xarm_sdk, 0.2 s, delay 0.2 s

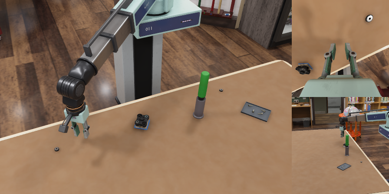R 491 -504 50, 0 1 -100, -63 -78 -1, 28. Base. Camera 1267 -573 879, -69 30 -66, 40 92 0
arm.set_servo_cartesian([491.3, -504.4, 50.1, -179.7, 0.4, -39.0])
arm.set_gripper_position(248)
base.move(0.0, 0.0, 0.0)

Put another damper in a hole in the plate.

arm.set_servo_cartesian([492.3, -597.5, 39.3, -179.9, -0.2, -22.9])
